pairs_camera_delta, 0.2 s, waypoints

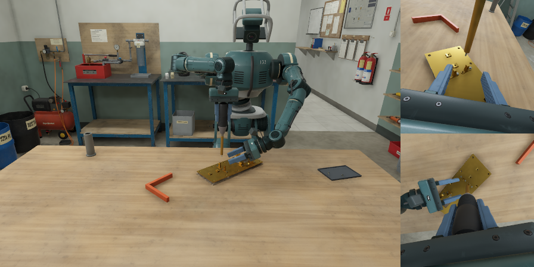R 92 -62 1076, 0 94 35, -100 2 -5, 37. L 133 105 1151, -90 39 19, 4 -37 93, 56. Base. Camera 1347, 0 -93 -37

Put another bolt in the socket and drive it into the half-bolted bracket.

R: position x=+0 y=+15 z=+8 grip=-10 | L: position x=+0 y=+0 z=+0 | base forward=+0 left=+0 turn_left=+0.0
